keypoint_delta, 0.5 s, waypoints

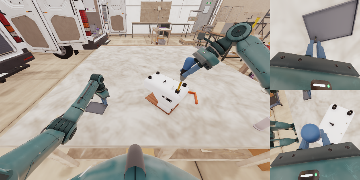R 246 221 401, -61 79 9, 15 0 99, 36. L -230 509 462, 0 100 0, -78 0 62, 12. Base. Head 0 40. Camera 544, 0 64 77, 100 0 0

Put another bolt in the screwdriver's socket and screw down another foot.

R499505500502500510499500491 L500500500 B500500500
